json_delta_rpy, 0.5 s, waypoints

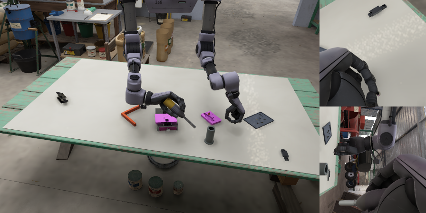R 535 -2 203, 67 61 -41, -47 79 40, 26, tips 15 25 124, 22 66 126, 5 66 125, -12 59 122, -31 61 109. L 469 278 83, 7 -37 -93, -20 -91 35, 0, tips 15 -41 108, 21 -51 109, 5 -45 64, -12 -42 57, -28 -40 52. Base. Camera 1363 -162 827, -81 7 -58, 8 100 1

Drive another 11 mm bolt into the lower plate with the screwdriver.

{"right": {"position": {"x": 2.1, "y": 1.8, "z": 0.0}, "rotation": {"roll": -0.2, "pitch": 0.1, "yaw": 0.0}, "grip": 0.12, "thumb": {"thumb_x": 5.6, "thumb_y": 38.9, "thumb_z": -16.0}, "index": {"index_x": -2.0, "index_y": -25.6, "index_z": -10.7}, "middle": {"middle_x": 0.0, "middle_y": -12.8, "middle_z": -5.1}, "ring": {"ring_x": -0.2, "ring_y": 0.0, "ring_z": 0.0}, "little": {"little_x": -0.6, "little_y": 0.8, "little_z": 0.0}}, "left": {"position": {"x": 44.5, "y": -73.6, "z": 40.0}, "rotation": {"roll": -3.8, "pitch": -17.1, "yaw": -25.6}, "thumb": {"thumb_x": 0.8, "thumb_y": -1.3, "thumb_z": -1.5}, "index": {"index_x": 0.0, "index_y": 3.6, "index_z": -2.3}, "middle": {"middle_x": 0.0, "middle_y": 0.0, "middle_z": -0.1}, "ring": {"ring_x": 0.2, "ring_y": 0.7, "ring_z": 0.6}, "little": {"little_x": 0.4, "little_y": 0.7, "little_z": 0.2}}, "base": {"forward": 0.2, "left": 0.1, "turn_left": 0.0}}
